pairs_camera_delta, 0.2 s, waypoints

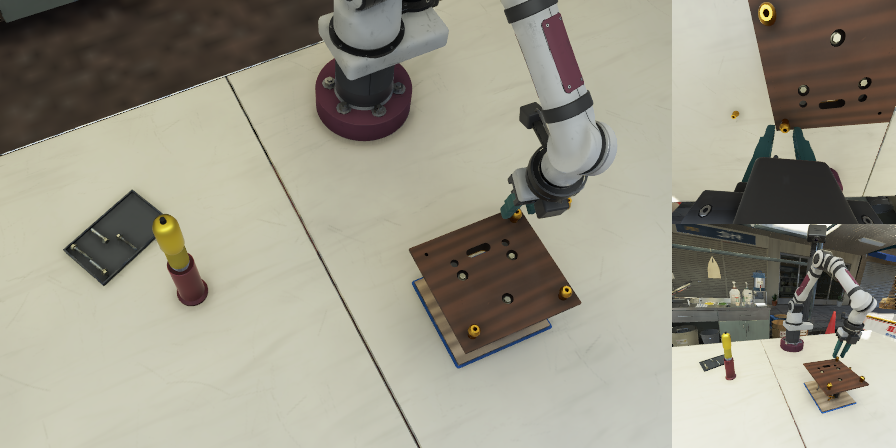R 262 -22 1007, -3 26 97, -98 17 -7, 26. Camera 1005, 0 -49 -87

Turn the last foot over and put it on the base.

position x=+14 y=-15 z=-15 rotation rx=-1.8 ry=-1.1 rz=+2.7
